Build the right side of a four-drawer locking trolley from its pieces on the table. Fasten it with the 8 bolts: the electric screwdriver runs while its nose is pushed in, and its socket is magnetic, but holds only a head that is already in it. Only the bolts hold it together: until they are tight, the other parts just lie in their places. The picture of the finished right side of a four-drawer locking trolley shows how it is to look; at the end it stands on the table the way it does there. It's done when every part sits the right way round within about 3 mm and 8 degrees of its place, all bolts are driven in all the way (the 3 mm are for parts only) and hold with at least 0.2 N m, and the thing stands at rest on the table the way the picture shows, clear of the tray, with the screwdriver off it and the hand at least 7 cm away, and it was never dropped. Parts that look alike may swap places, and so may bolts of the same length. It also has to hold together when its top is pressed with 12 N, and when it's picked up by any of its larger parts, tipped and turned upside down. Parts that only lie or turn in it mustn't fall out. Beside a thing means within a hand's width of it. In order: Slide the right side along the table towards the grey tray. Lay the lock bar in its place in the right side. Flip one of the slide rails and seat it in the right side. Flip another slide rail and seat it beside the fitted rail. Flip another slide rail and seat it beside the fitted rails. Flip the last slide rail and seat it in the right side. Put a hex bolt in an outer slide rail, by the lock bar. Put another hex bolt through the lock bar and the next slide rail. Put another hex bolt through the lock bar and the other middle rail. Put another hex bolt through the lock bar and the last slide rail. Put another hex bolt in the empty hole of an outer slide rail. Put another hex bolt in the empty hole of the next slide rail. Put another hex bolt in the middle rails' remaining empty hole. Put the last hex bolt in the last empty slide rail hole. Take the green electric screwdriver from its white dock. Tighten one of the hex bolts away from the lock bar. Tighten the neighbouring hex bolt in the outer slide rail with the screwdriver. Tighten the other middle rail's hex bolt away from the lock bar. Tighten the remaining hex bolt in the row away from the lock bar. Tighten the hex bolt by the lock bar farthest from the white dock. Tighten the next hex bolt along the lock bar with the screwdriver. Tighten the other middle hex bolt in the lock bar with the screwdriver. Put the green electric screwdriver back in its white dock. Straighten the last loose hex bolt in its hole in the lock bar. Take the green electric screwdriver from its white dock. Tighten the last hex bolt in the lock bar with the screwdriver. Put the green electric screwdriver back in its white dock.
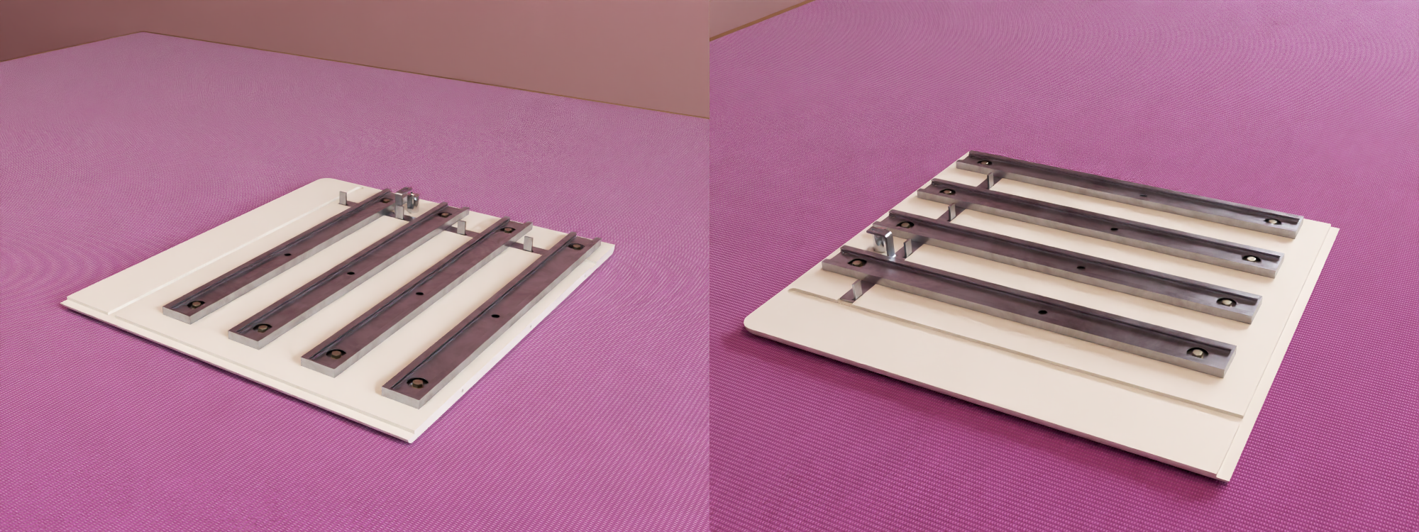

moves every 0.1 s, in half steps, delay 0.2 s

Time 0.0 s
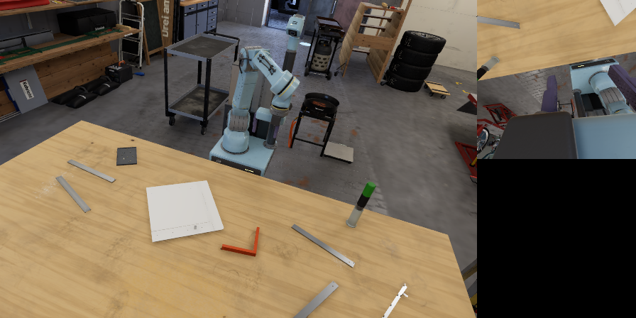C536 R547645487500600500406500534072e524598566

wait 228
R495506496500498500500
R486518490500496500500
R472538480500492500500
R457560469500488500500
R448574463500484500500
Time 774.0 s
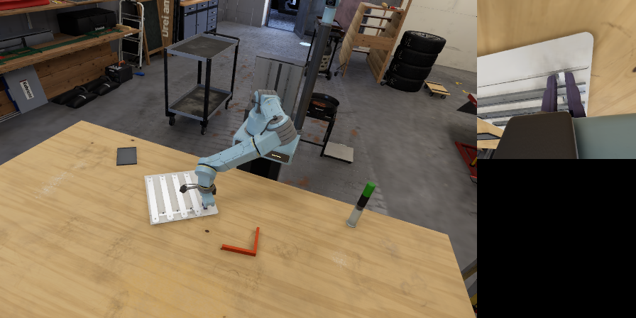C536 R488735478500600499532499405012e555639491

hold
hold
hold
hold
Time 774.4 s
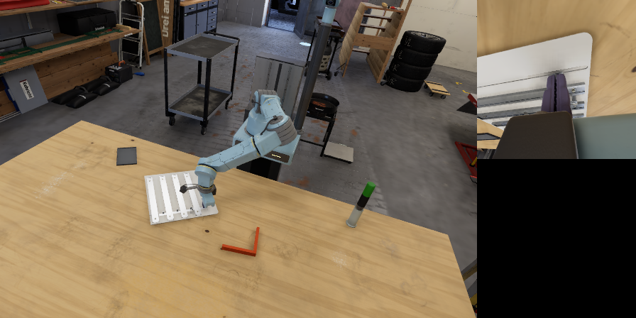C536 R488735478500600499532499405001e555639491

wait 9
R496500501
R494500500
R493500502
hold
hold
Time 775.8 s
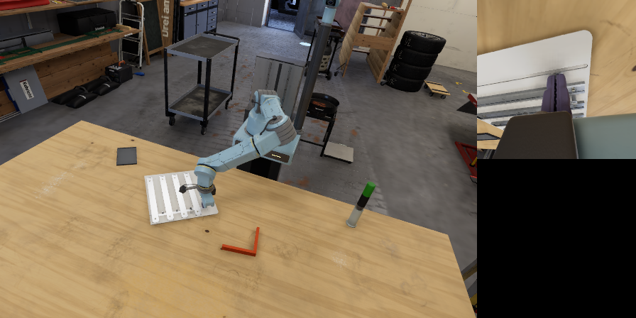C536 R487735478500600499532499405001e554639491

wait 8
R494500500
hold
hold
hold
hold
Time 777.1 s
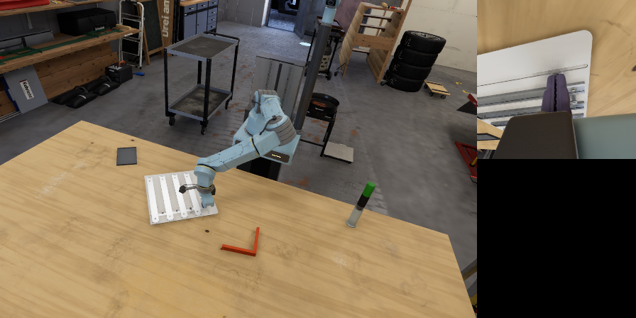C536 R487735478501600499532499405001e554640491

hold
R493500502501500502514
R493500502501500502504
R498500499
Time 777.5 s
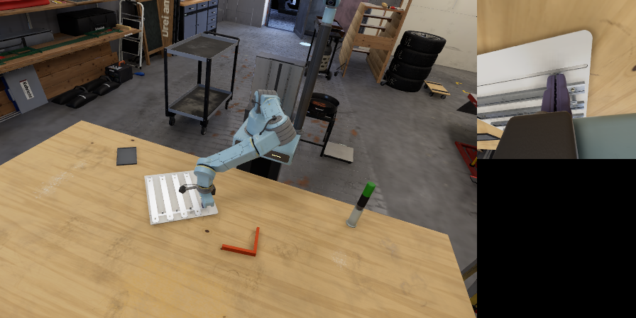C536 R487735478501600499532499405002e554640491

hold
R502498501
R499494502
R501486502
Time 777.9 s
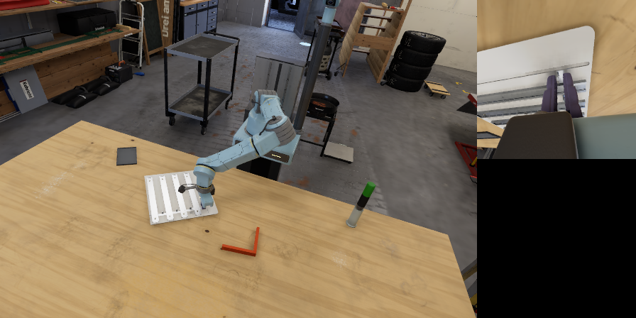C536 R486735478500600500532500405010e554640491

R505474504
R515468506
R538478513
R554490515
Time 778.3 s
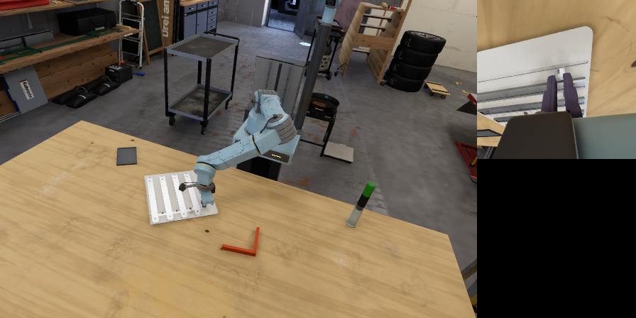C536 R487732478500600500532500405010e555637492

R549496511
R533498509
hold
R504502501
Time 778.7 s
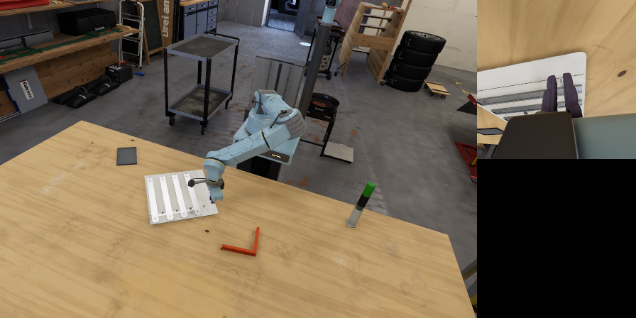C536 R497728481499600500532500405010e565632494

hold
R500500500
hold
hold
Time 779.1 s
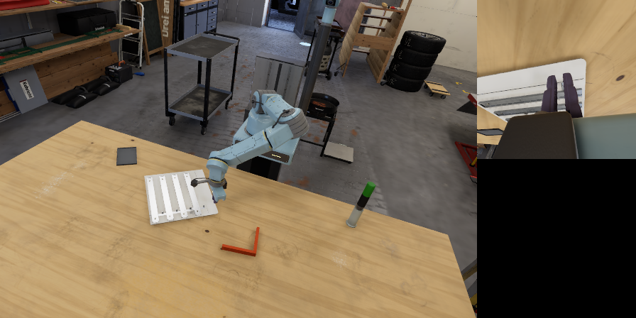C536 R498728482500600500532500405010e565632494

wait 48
R494500498
R481502495
R465502490
R456502488
R456504488
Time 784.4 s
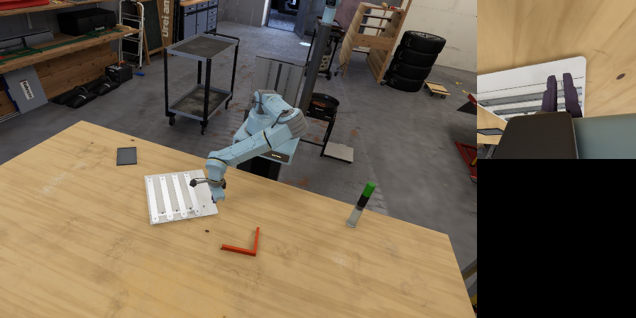C536 R495729481500600500532500405010e561633493

R469510491
R485514496
R494518498
R499520498
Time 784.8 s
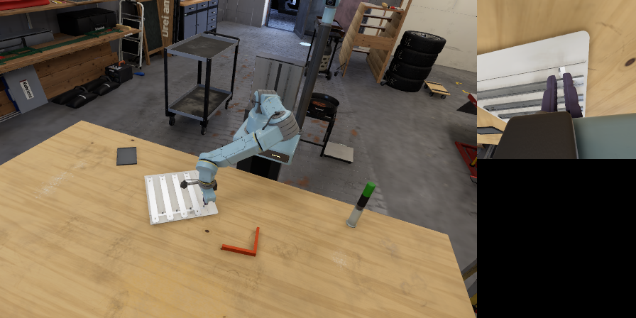C536 R488730479500600500532500405010e556635492

R501518496498500499500
R502516499
hold
R500502500
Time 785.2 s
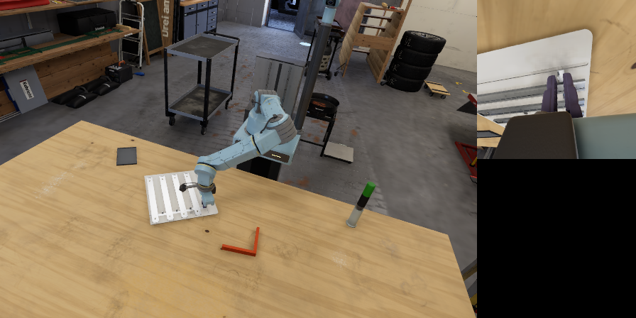C536 R487734478500600499532499405010e554639492

hold
R500500500500500500490
hold
hold
hold
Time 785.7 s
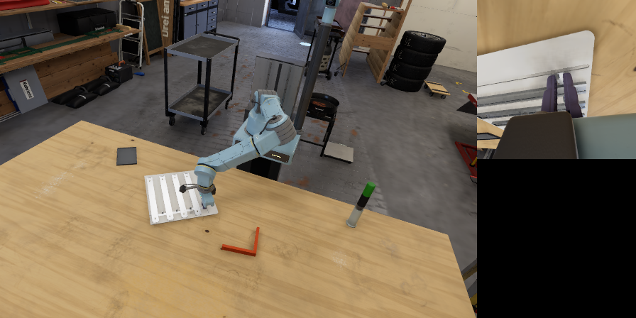C536 R487735478500600499532499405006e554639492

hold
hold
hold
hold
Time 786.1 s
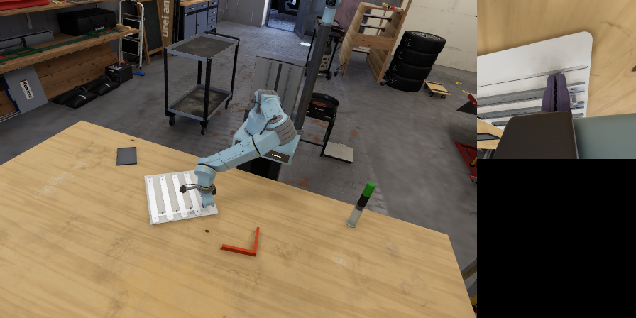C536 R487735478500600499532499405001e554639492

hold
hold
hold
hold
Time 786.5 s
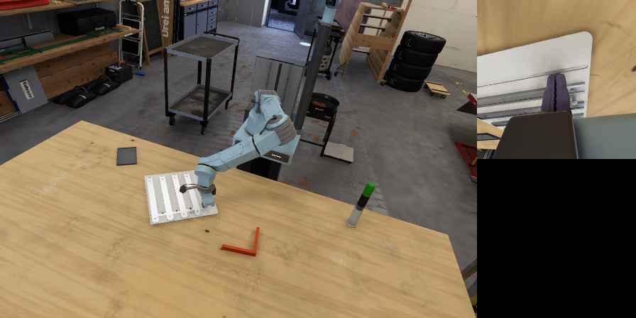C536 R487735478500600499532499405001e554639492

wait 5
R497500503
R496500501
R494500500
hold
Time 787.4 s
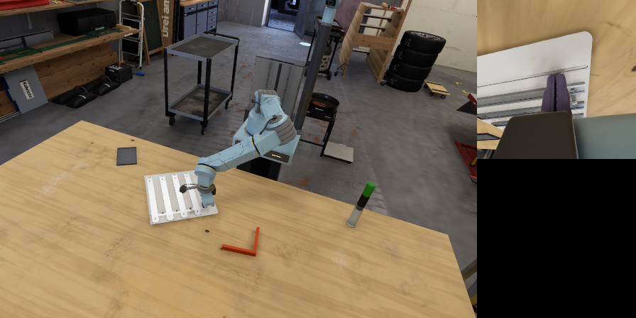C536 R487735478500600499532499405001e554639492

hold
hold
hold
hold
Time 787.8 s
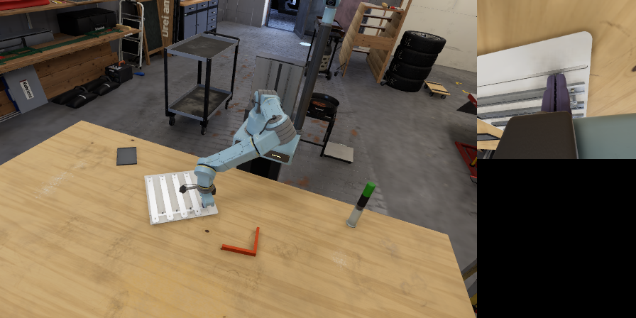C536 R487735478501600499532499405001e554639491

hold
hold
hold
hold
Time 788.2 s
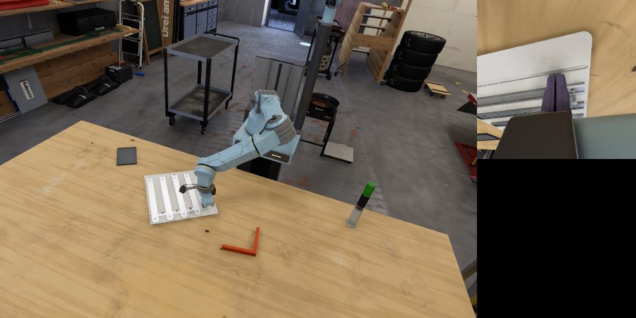C536 R487735478501600499532499405001e554639492

hold
hold
R491500502
hold
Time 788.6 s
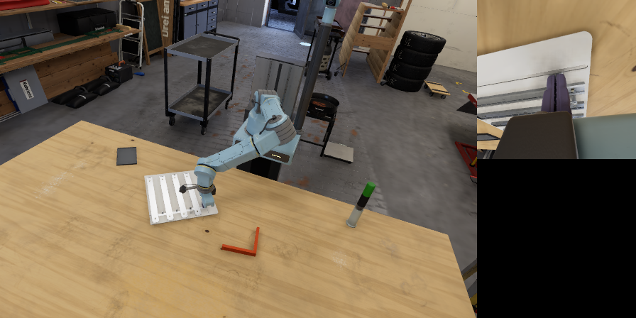C536 R487735478501600499532499405001e554639491

hold
hold
hold
hold
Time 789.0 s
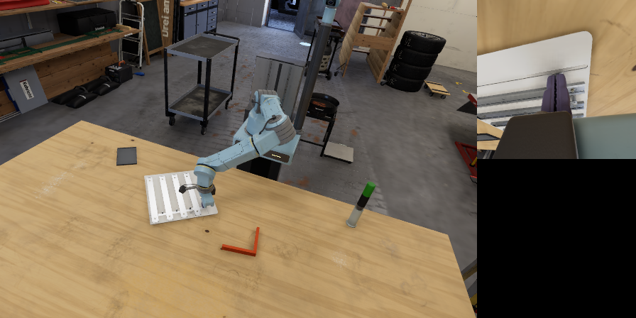C536 R487735478501600499532499405001e553639491

hold
hold
hold
hold
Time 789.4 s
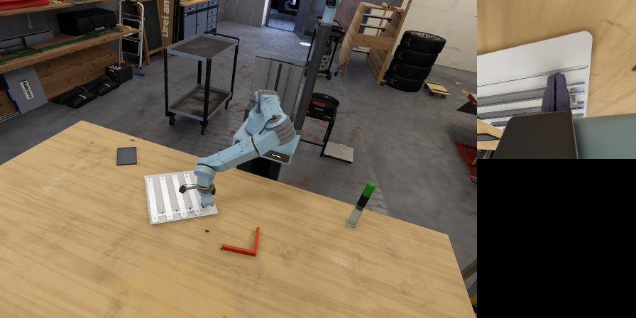C536 R487735478501600499532499405001e553639491

hold
R493500502501502502514
R493500502501502502504
R496500501
R498496499
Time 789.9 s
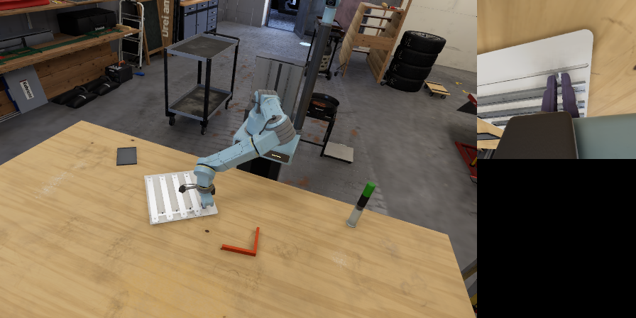C536 R486735478500600500531500405019e553639491

R499492502
R503482503e508490502
R507470504
R525470509
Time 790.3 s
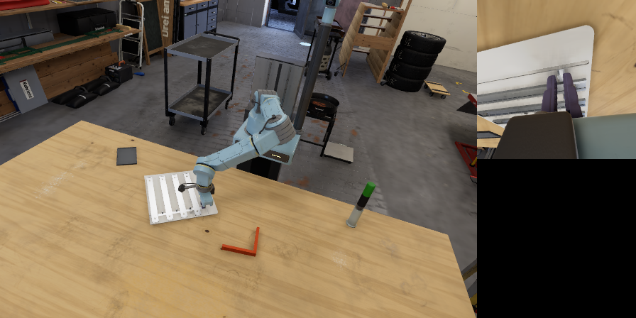C536 R486733478500600500531500405010e554638492

R550482516
R556494516
R542498512
R523500506
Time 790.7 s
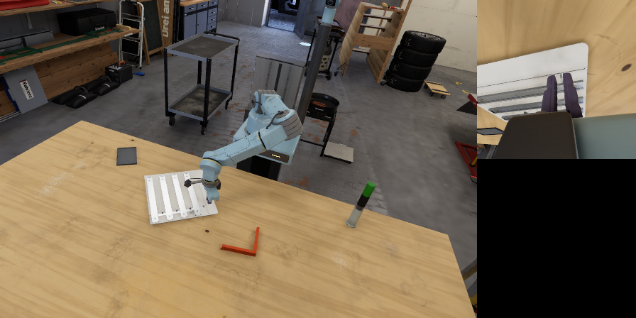C536 R494729481500600500531500405010e560634493

hold
hold
R500500500
hold
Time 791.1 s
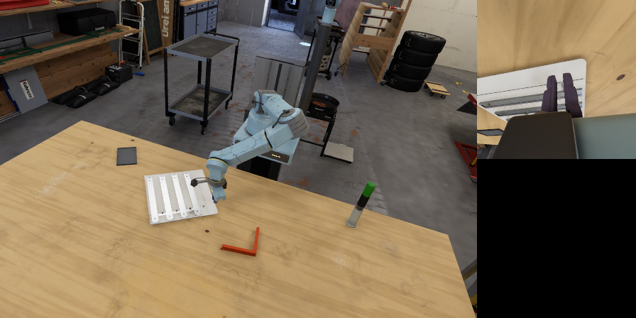C536 R498728482500600500531500405010e565632494

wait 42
R493502496
R482506489
R473512484
R473514484
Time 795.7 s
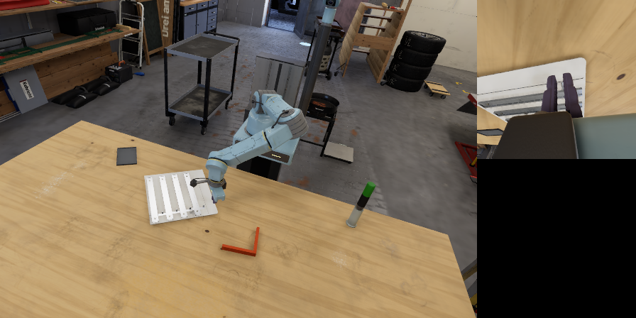C536 R496729481500600500531500405010e563633493

R479516486
R488518492
R497518497
R498518499
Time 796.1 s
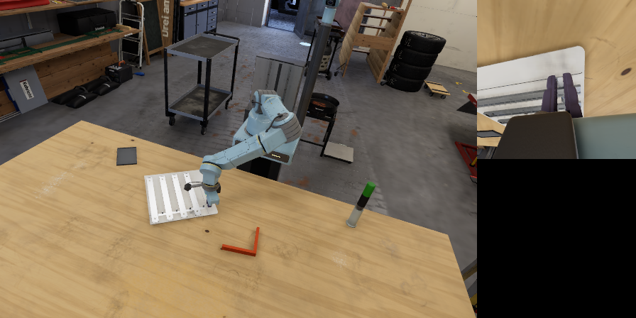C536 R492733478500600500531500405010e559637492

R498514499
hold
hold
R502500501
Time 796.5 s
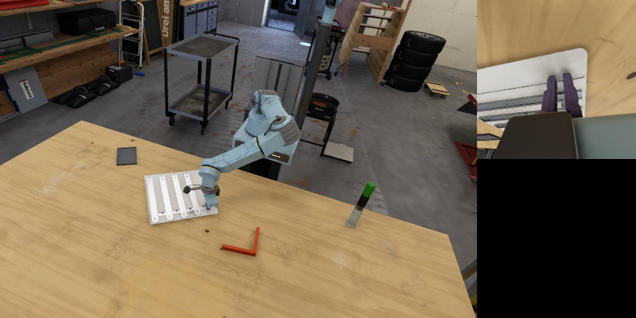C536 R491735478500600500531500405010e558639492

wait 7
R498500499
R496500499
R496500499
hold
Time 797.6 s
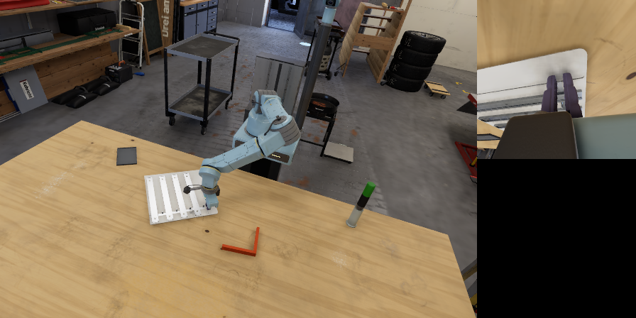C536 R491735478500600500531500405010e558639492

R498500499
R496500499
R496500499
R499500498
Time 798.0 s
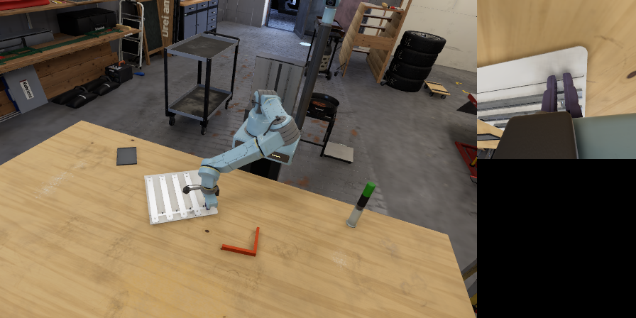C536 R491735477500600500531500405010e558639492

R499500498
hold
R498500499
hold
hold
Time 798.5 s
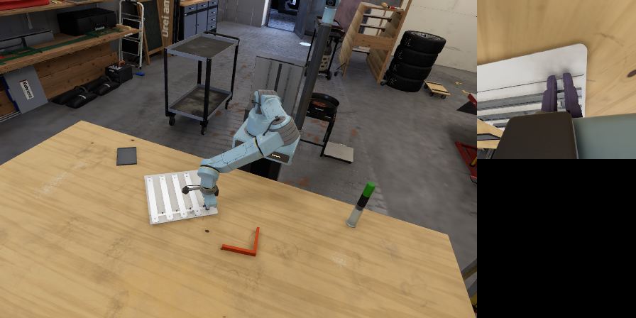C536 R490735477500600500531500405010e557640492

hold
hold
hold
hold
hold
hold
hold
hold
R498500499
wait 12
R502498501
R506492502
R508482502
R511474505
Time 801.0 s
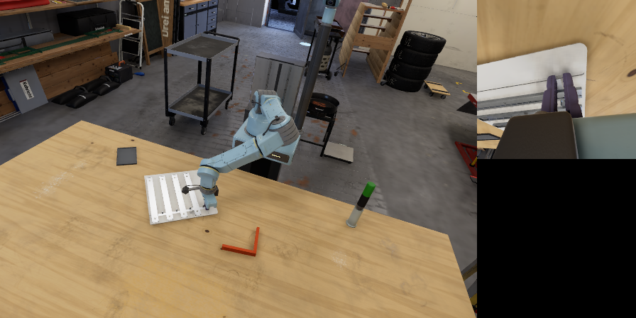C536 R490735477500600500531500405010e557640492

R523476513
R530480519
R528488518
R519492514e520492503
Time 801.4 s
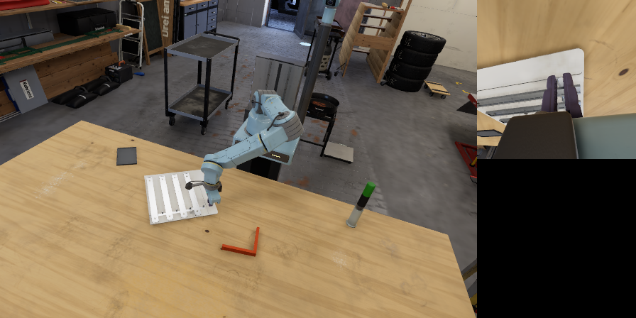C536 R495729480500600500532500405010e562634493

R510496507
R503500503
hold
hold
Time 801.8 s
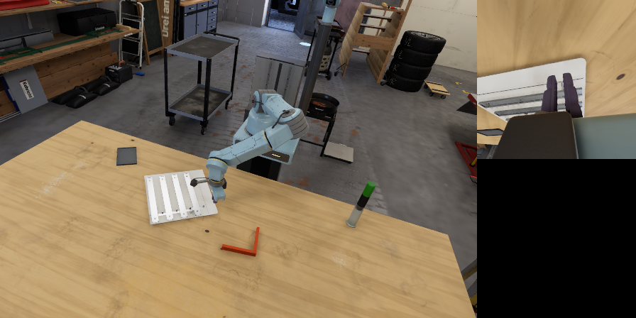C536 R498728482500600500531500405010e565632494

hold
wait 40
R504490499500498500500
R509476498500494500538
R535466495500480500500
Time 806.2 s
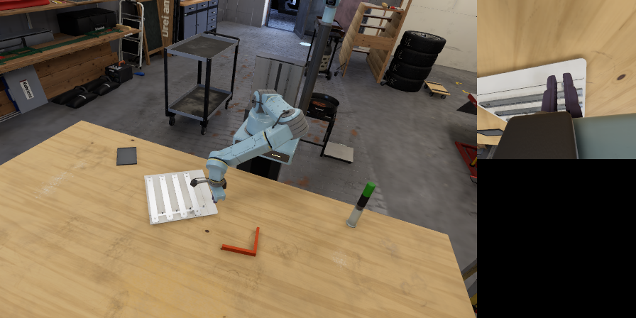C536 R498728482500600500532500405010e565632494

R567466490499460502500
R591464486497448503500
R597464487497444503500
R598464490499442502500
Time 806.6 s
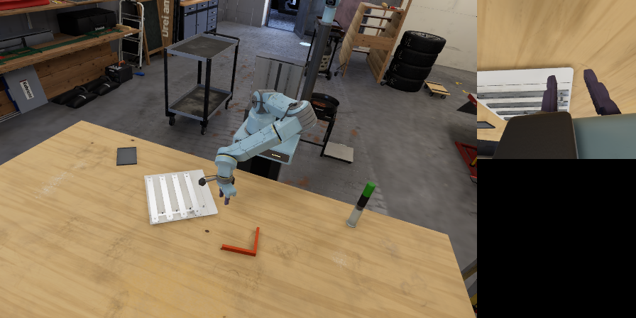C536 R511720480499600498556499417048e576622499

R600466490499440502500
R598466490498442501500
R600464490498442501500e560454554
R600462490498442501500
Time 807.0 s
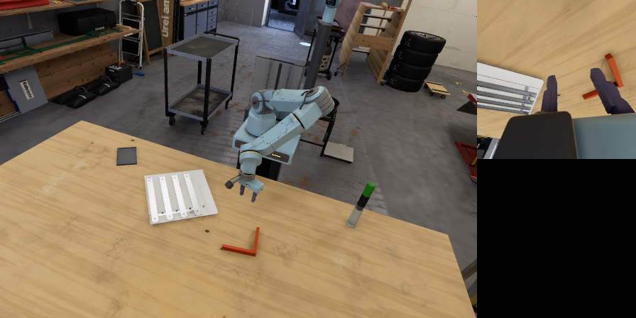C536 R530713478498600496583500444048e587613507

R600462490498442501500
R600462490496442499500
R600464490496442499500
R597466487498442499500
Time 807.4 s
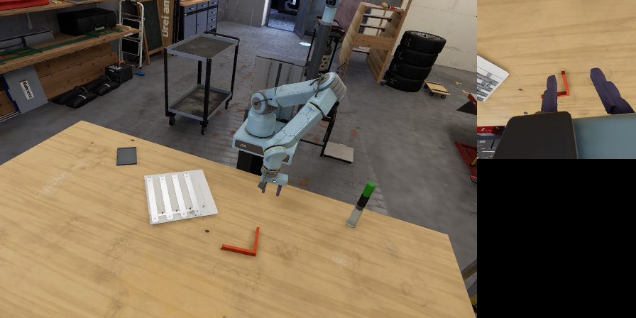C536 R555704476500600493600500492048e600600522

R597464481498440499500
R598464482496442499500
R599464486496442499500
R600464490499444498500
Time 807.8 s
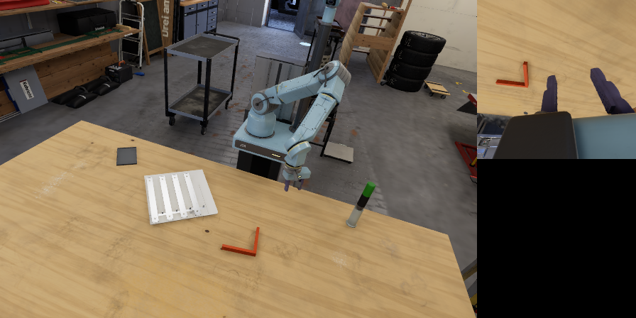C536 R577696472504600491593500536048e605593532

R598462492499444498500
R600464492497442497500
R604466493497442497500
R602466493499442498500
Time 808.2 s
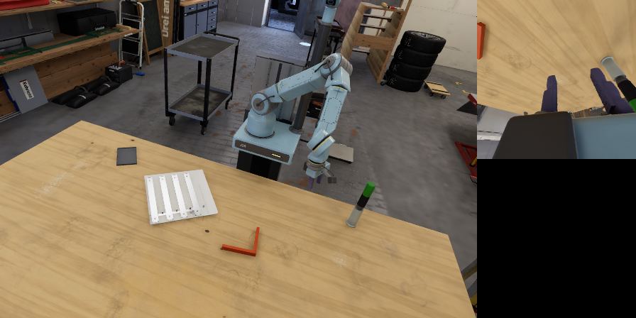C536 R599688471509599492568500573048e607589539

R602466493499442496500
R602466493499442496500
R602466491499442496500e513512497
R596466489499444496500
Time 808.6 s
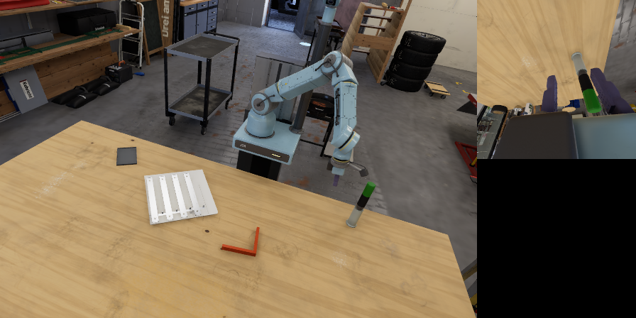C536 R621680469514599496530500596048e608588541

R590468490501446498500
R573474491501456498500
R555482495501468498500
R532490496499482498500
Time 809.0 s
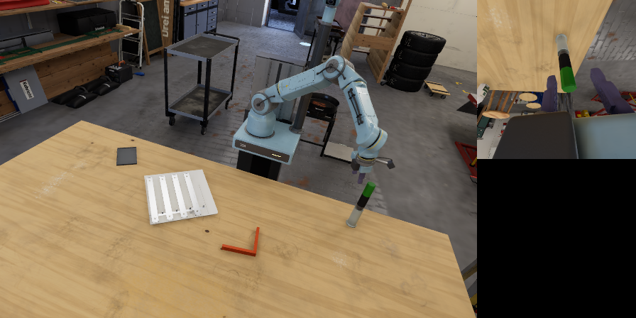C536 R640673467516599502490499600048e610592538

R511496499499494498500
hold
hold
hold
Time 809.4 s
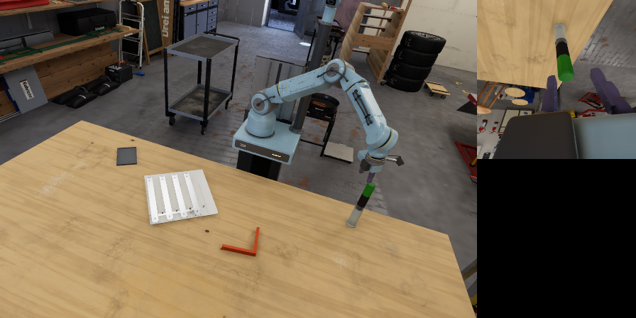C536 R645672467517598503482500598048e610594537

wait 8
R500500500500500500497
R508504500501498504500
R520508502499498510500
R535512501498500516500
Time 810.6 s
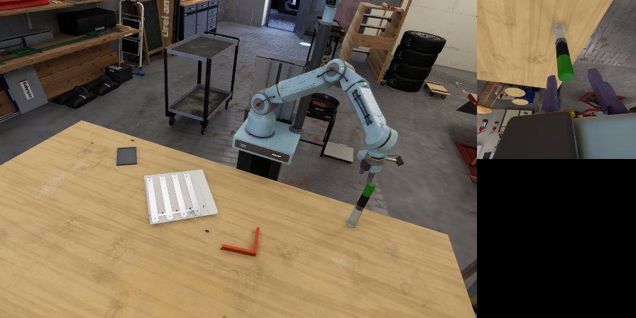C536 R645672467517598503482500598045e610593537

R541514501494500521500
R535522499495500519500
R523532500499500512500
R508538500500500506500
